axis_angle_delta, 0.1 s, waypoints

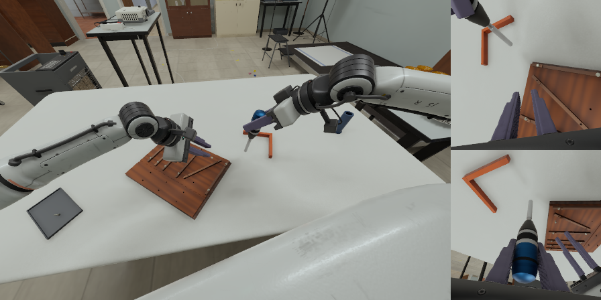R 464 -233 180, 57 34 -74, -50 87 2, 37. L 489 -79 82, 21 -53 -82, -80 39 -45, 22. Base. Head -20 50. Camera 142 -26 495, 60 -22 -77, -34 -94 0

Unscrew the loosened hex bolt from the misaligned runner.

right position: -0.1 -3.8 0.5; rotation: -0.35 0.54 -0.77 7.8; gripper: 2.7
left position: 0.2 -0.3 -0.1; rotation: 0.68 -0.19 -0.71 9.2; gripper: 2.5
base: 0.0 0.0 0.0
head: 0.2 0.1
